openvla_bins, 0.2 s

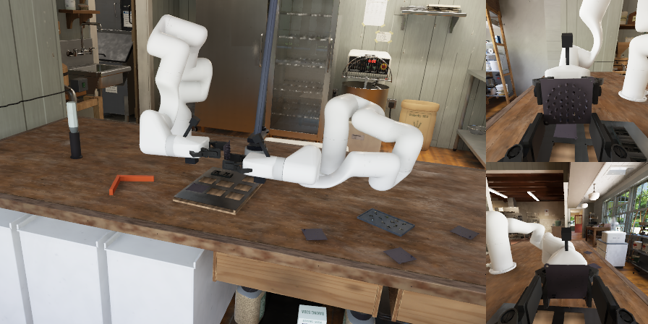R -80 -41 1359, 96 9 -27, -29 33 -90, 69. L -37 -1 1359, -96 -14 24, 27 -32 91, 61. Camera 604, 5 -94 -35

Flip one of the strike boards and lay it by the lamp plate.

134 128 126 128 128 128 197 128 128 128 128 128 128 149
